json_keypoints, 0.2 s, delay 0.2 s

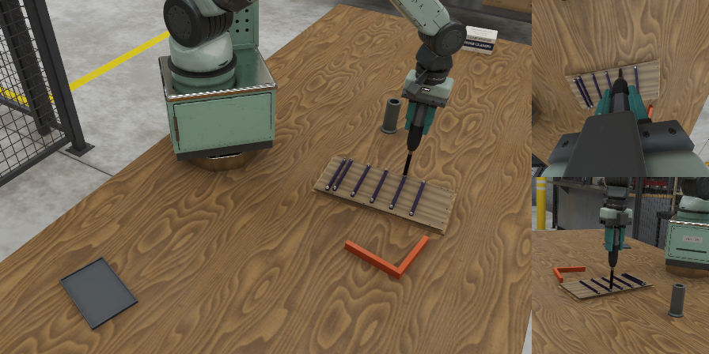R 241 426 172, 0 -1 -100, 66 75 -1, 30. Camera 1068 -148 809, -74 19 -65, 24 97 1
{"arm": {"points": [241.0, 427.0, 292.4, 224.3, 407.2, 172.7, 257.0, 444.8, 172.3]}}

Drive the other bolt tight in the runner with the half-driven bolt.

{"arm": {"points": [241.2, 427.8, 289.8, 234.3, 419.3, 169.9, 247.4, 434.4, 169.8]}}
